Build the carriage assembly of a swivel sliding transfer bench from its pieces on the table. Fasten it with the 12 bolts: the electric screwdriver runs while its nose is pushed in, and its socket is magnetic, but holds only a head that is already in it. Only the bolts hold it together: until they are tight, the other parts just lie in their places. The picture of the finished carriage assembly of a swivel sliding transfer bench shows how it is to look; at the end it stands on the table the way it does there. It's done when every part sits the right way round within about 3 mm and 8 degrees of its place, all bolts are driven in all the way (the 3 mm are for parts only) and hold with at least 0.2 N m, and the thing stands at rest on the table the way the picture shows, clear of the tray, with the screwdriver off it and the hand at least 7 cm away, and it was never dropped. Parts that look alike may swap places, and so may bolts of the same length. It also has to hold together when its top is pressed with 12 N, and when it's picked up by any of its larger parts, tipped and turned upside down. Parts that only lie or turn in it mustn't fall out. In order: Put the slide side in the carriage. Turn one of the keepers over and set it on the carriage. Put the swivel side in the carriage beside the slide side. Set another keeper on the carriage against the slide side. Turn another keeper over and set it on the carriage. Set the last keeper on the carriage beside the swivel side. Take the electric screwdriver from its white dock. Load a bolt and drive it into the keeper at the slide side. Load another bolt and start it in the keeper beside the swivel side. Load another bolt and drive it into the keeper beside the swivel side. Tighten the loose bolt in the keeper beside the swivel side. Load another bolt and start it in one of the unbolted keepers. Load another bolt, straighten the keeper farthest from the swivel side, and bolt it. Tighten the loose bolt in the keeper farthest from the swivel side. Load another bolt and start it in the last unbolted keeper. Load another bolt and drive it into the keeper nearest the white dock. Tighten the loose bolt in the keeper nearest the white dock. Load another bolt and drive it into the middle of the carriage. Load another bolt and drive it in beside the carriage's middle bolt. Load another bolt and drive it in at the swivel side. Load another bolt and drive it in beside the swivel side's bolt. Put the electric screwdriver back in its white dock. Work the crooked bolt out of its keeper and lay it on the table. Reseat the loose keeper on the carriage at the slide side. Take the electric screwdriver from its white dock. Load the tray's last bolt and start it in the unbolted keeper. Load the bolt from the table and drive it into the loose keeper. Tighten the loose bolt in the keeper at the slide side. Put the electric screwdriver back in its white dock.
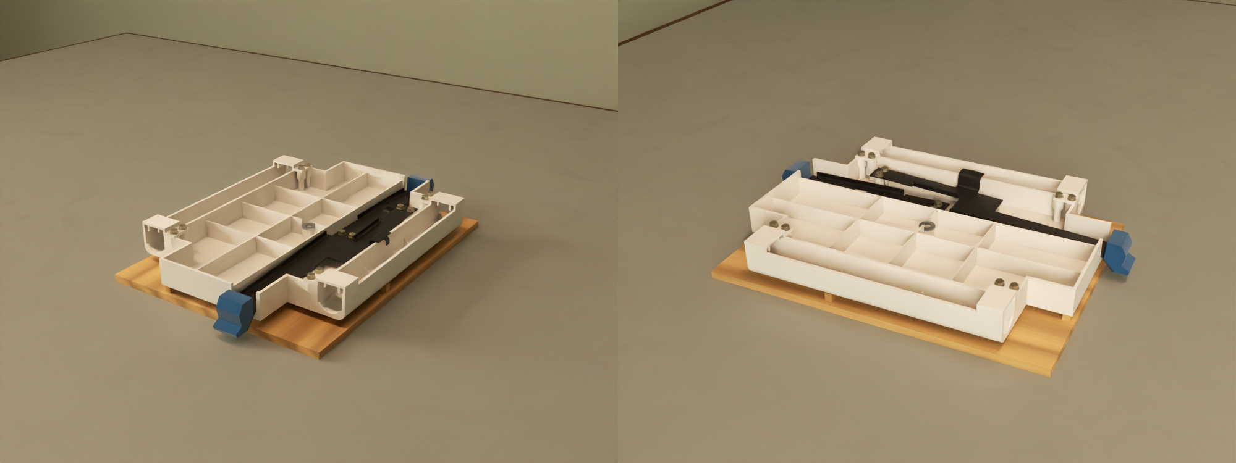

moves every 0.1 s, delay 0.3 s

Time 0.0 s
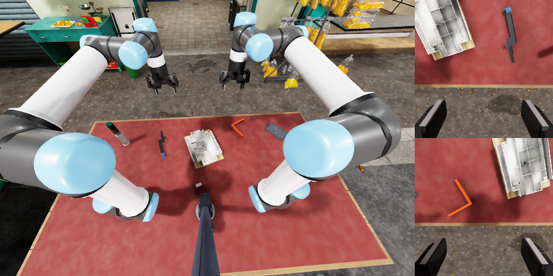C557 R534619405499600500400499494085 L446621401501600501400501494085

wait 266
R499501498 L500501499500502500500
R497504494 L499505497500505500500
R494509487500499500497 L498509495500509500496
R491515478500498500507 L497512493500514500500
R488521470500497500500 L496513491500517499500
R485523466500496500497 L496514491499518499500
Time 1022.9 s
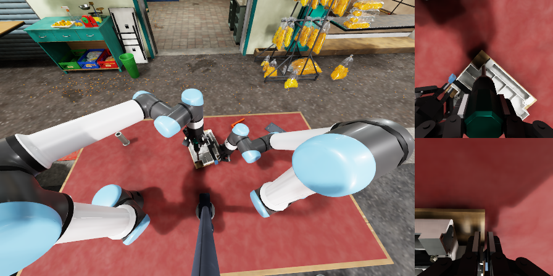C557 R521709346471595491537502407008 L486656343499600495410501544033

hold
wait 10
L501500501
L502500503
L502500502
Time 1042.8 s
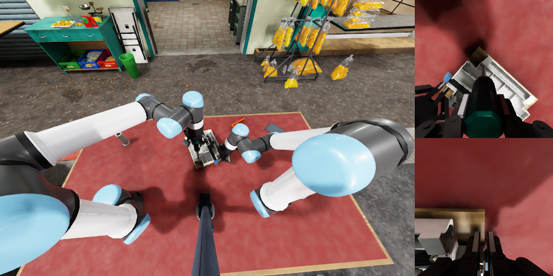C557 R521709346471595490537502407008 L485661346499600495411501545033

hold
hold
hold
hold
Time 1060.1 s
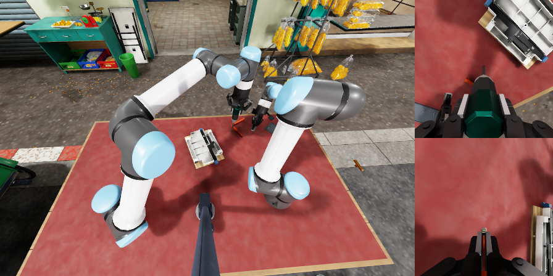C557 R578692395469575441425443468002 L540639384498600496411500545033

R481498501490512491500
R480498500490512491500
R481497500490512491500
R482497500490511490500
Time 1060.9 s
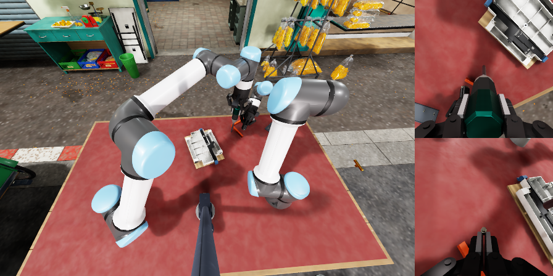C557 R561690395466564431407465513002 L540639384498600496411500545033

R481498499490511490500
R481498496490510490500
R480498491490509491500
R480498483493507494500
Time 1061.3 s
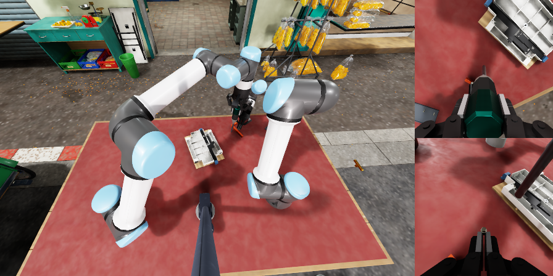C557 R553690395464558427407484532002 L540639384498600496411500545033

R483500479497504497500
R488500481499502499500
R493500487
R497499495
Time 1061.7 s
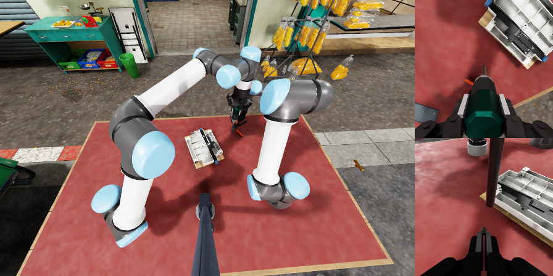C557 R544689389462552424410499544002 L540639384498600496411500545033

hold
R500500500
hold
hold
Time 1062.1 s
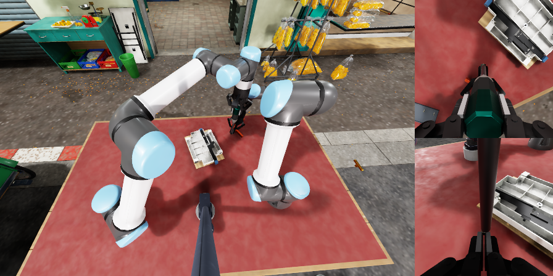C557 R541689385461552424411500545002 L540639384498600496411500545033

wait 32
L500501498
L500503497
R501499500 L500502497
hold
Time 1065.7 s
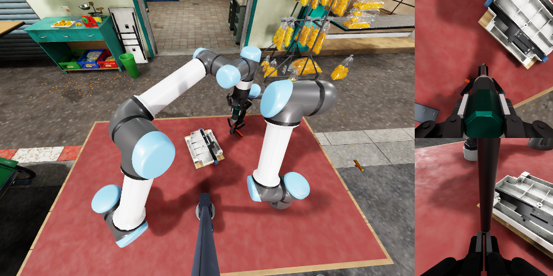C557 R541689385461552424411500545002 L540639383498600496411500545033

hold
hold
L500500500
L500501500
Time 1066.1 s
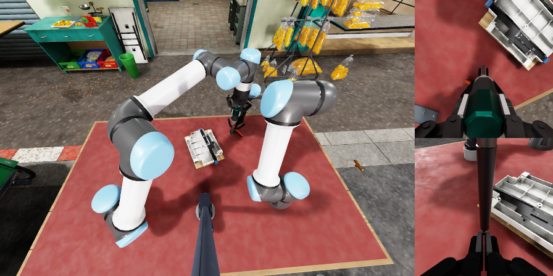C557 R542689385461552424411499545002 L540640382498600496411500545033

L500501500
L500501500
hold
hold
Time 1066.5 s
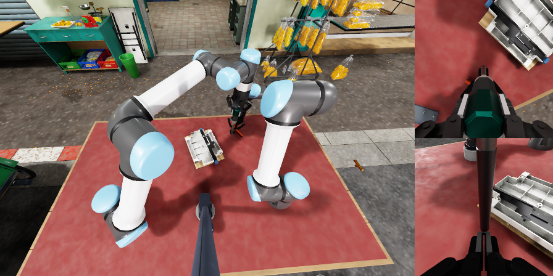C557 R542689385461552424411500545002 L540641383498600496411500545033

hold
L500500500
L500501500
hold
L500500500
L500500500500499500500
L500500500500493500500
L500500501500486500500
L499500501500482500500
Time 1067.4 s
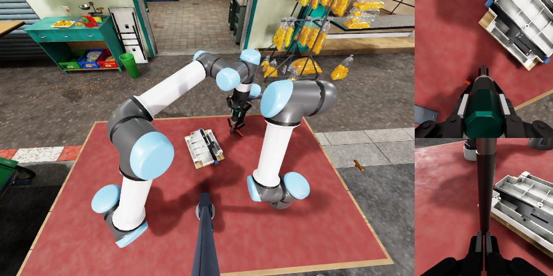C557 R542689385461552424411500545002 L540641383498600496410500544033

L499500501500482500500
L499500500500482500500
L500500500500482500500
L499500500500482500500
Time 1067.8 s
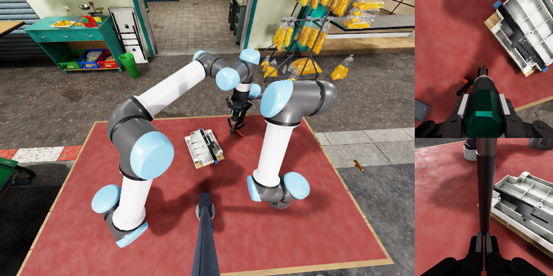C557 R542689385461552424411499545002 L540641383499600495403500525033

L499500501500484500500
L500499500500496500500
L501500500500510500500
L501501499500517500500
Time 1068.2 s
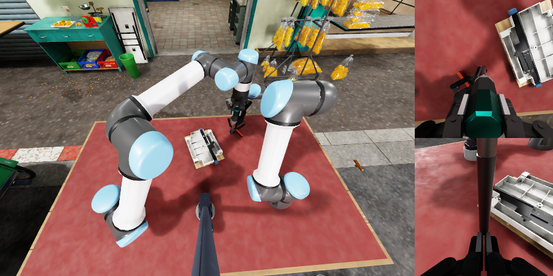C557 R542689385461552424411500545002 L540641383501600495400500498033

L500501500500518500500
L500501500500518500500
L500501500500518500500
L501501499500519501500
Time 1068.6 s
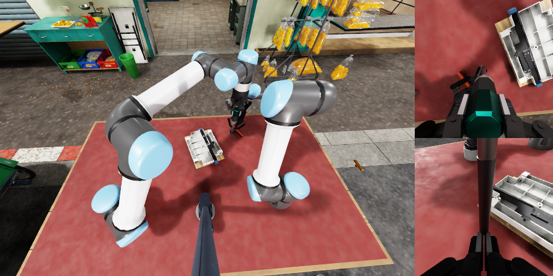C557 R542689385461552424411500545001 L540642383500600495401501512033

L501500499500518501500
R500499501 L500500499500518500500
L500500499500518500500
L500500499500519501500
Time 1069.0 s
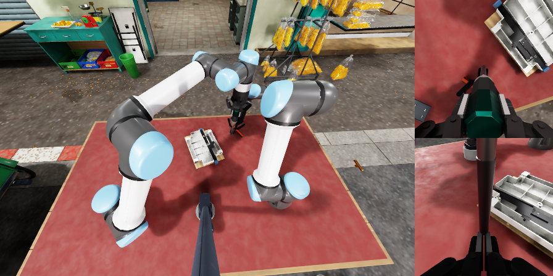C557 R542689385461553424411500545001 L540642383498600496409500542033

L500500499499518501500
L500500499499518500500
L500500499500518500500
L500500499500518501500
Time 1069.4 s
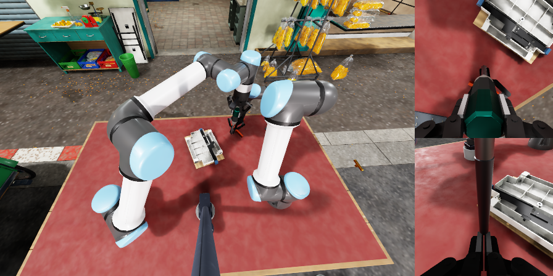C557 R541689385461552424411500545001 L540642382497600497425500566033

L500500499500517501500
L500500499500511501500
hold
hold
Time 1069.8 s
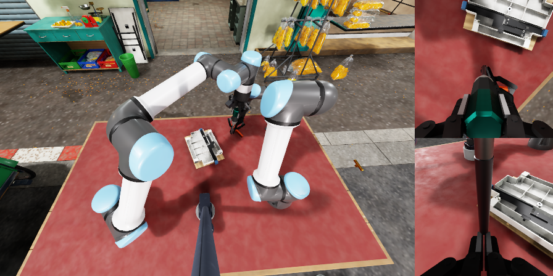C557 R541689385461553424411500545002 L540642382497600498442500582033

L499499500499500500500
hold
hold
R500500500
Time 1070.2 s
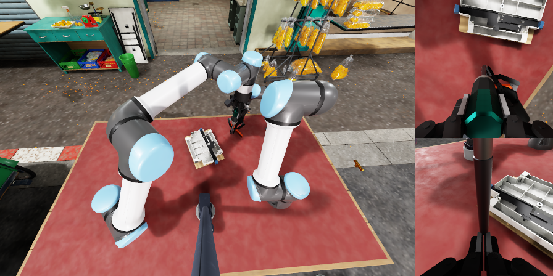C557 R541689385461552424411499545001 L540642382497600498448500585033

L500500500
L500499500
hold
R500500500500500500514 L500498500
R500500500500500500506
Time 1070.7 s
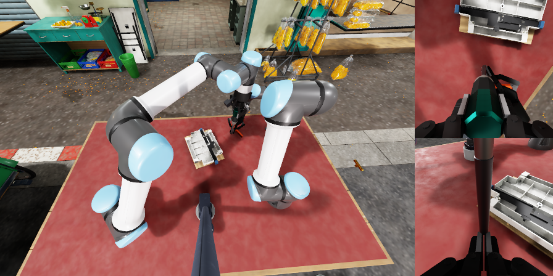C557 R541689385461552424411500545001 L540642382497600498448500585033

hold
hold
L500497499
L499492498
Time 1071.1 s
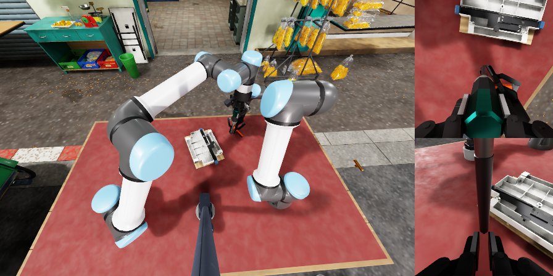C557 R541689385461552424411499545012 L540641382496600498448500585033

R501500502 L497488494
R503500506 L494487487
R503500508 L493490486
L496494492
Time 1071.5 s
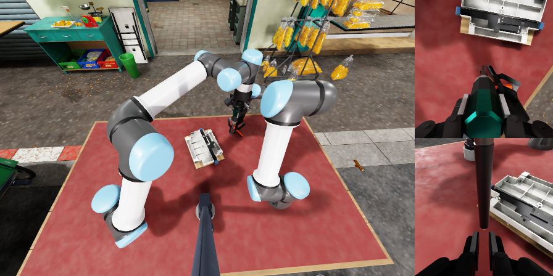C557 R542689385461552424411500545012 L540639381497600498448500585033

hold
hold
R500500500
hold
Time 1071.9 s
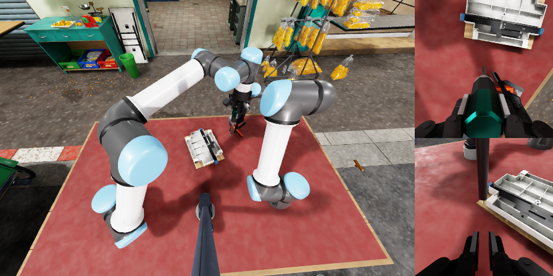C557 R542689387461552424411500545012 L538636377496600498448500585033

hold
hold
hold
hold
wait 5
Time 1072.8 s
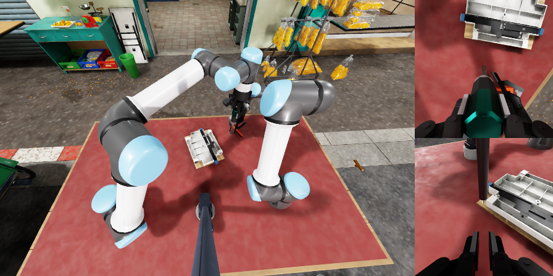C557 R542689387461552424411500545012 L538636377496600498448500585033

hold
hold
hold
hold
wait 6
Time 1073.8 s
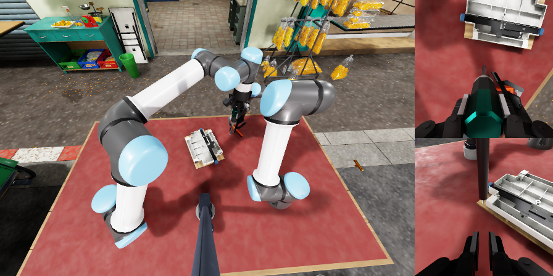C557 R542689387461552424411500545012 L538636377496600498448500585033

hold
hold
hold
hold
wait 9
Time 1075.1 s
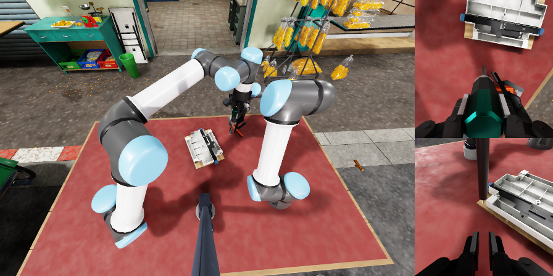C557 R542689387461552424411500545012 L538636377496600498448500585033

hold
hold
hold
hold
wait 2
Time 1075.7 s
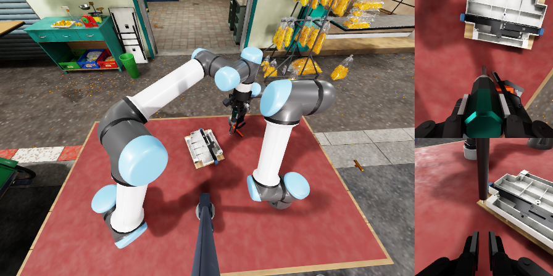C557 R542689387461552424411500545012 L538636377496600498448500585033

hold
hold
hold
hold
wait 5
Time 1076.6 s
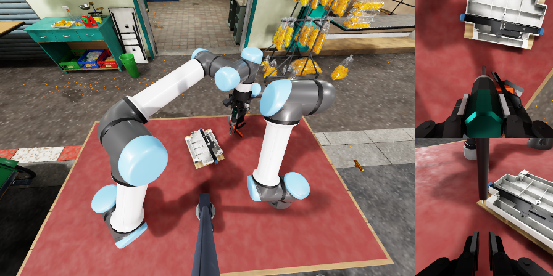C557 R542689387461552424411500545012 L538636377496600498448500585033

hold
hold
hold
hold
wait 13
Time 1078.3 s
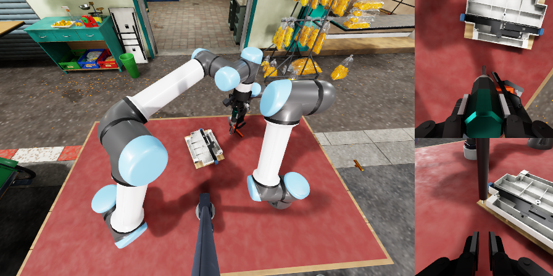C557 R542689387461552424411500545012 L538636377496600498448500585033

hold
hold
hold
hold
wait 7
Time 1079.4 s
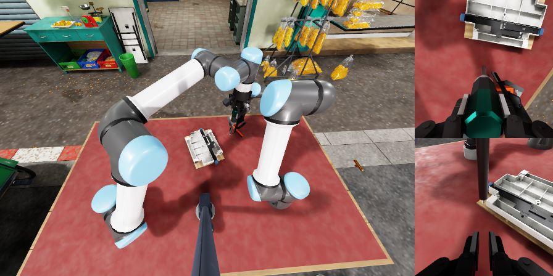C557 R542689387461552424411500545012 L538636377496600498448500585033

hold
hold
hold
hold
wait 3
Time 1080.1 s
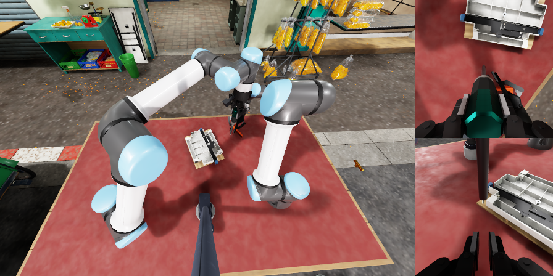C557 R542689387461552424411500545012 L538636377496600498448500585033

hold
hold
hold
hold
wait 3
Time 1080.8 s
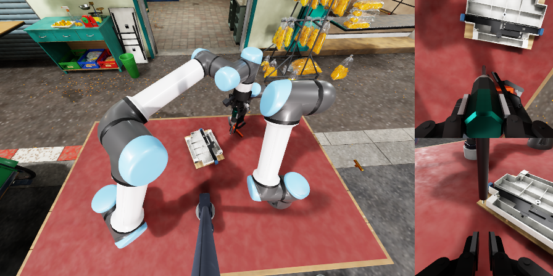C557 R542689387461552424411500545012 L538636377496600498448500585033

hold
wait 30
R502500504 L496499501500499500500
R505500509 L491500501500498500500
R497501515501501500500 L480501503500496500500
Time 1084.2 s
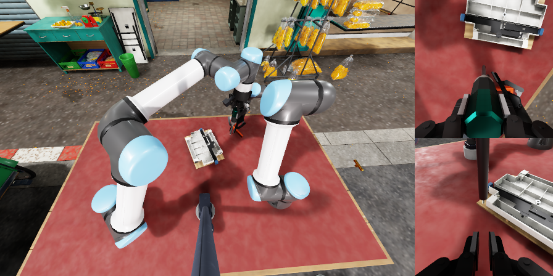C557 R542689388461552424411500545012 L538636377496600498448500585033

R482502520502503499503 L469503505500493500500
R466502519503505498503 L460504506500490500500
R456503515504506497497 L455505506500489501500
R451502513504507497500 L454505507500489501500
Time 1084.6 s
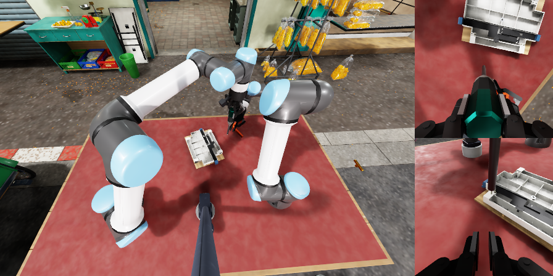C557 R540689394460554426412499547013 L529638378497600498442500582033

R450502514504507498494 L454505507500489501500
R450503515504507498500 L454506507500489501500
R449503516504507498500 L453507507500489500500
R456507514504506498500 L453508507500489500500
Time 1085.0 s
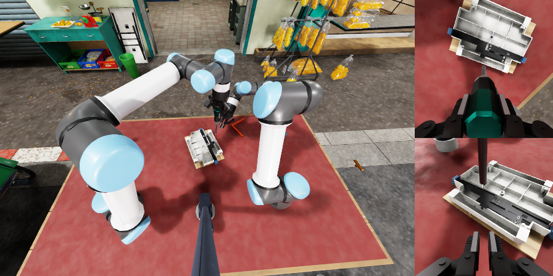C557 R517690401456560433417501555007 L507641382497600497428500569033

R467514510503505499500 L453507507500489501500
R481517505502504500500 L454506506500489501500
R492517501 L452504506500489501500
R498512499501501500500 L459508506500491501500
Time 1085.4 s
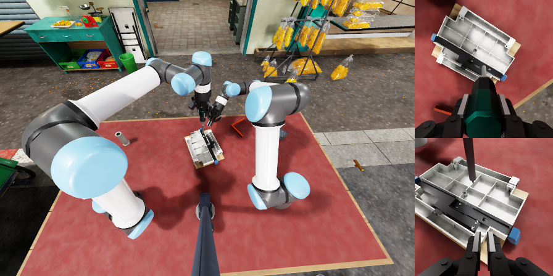C557 R501694407454564439420501561007 L489644385498600496418500558033

L473515505500494501500
L485518503500496501500
L495515501
L500509500
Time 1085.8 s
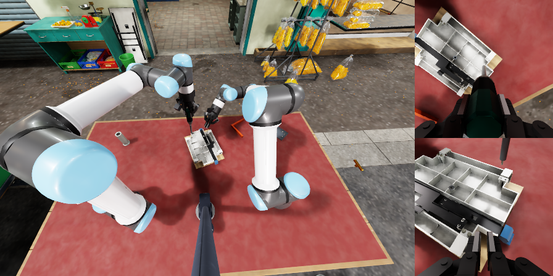C557 R499699407453565440422500562007 L471650388498600496411500545033

L501503500
hold
hold
hold
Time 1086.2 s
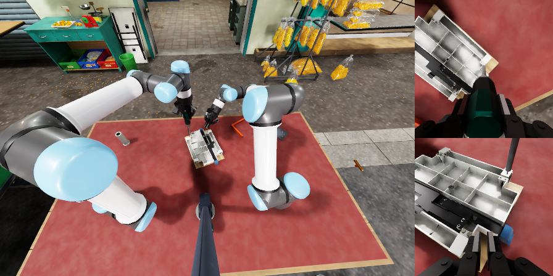C557 R499699407453565440422500562007 L470654388497600496410499545033

hold
hold
hold
hold
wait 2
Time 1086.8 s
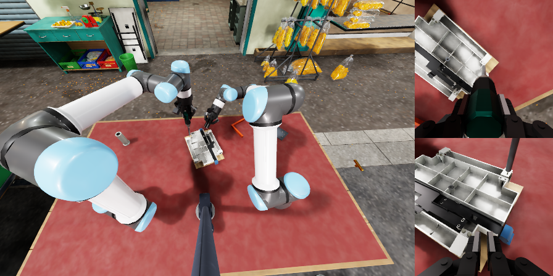C557 R499699407453565440422500562007 L470654388497600496411499545033

hold
hold
hold
hold
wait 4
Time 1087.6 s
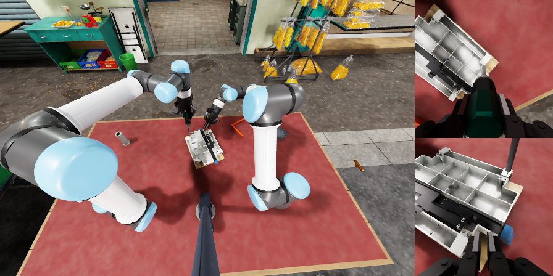C557 R499699407453565440422500562007 L470654388497600496411499545033

hold
hold
hold
hold
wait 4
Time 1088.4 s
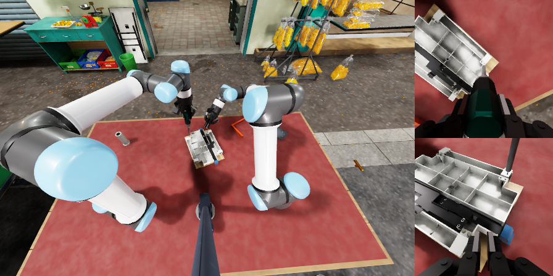C557 R499699407453565440422500562007 L470654388497600496411499545033

hold
hold
hold
hold
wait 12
